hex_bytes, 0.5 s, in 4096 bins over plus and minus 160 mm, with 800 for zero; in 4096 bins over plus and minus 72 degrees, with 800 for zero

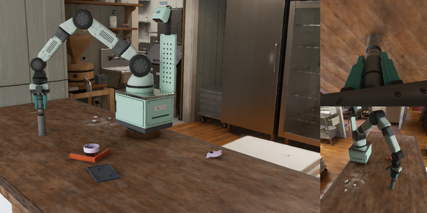R -624 439 1851, -1 100 0, 98 1 19, 31. Camera 597, 0 23 97, 100 -1 0

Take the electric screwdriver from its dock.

8087FD4FF800800800FFF
